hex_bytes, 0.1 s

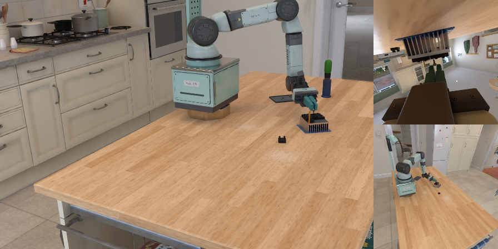R 490 558 1707, 10 19 -98, 99 0 11, 7. Camera 642, -1 34 94, 100 4 0

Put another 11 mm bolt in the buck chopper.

81C7FA7FA800800800FEB
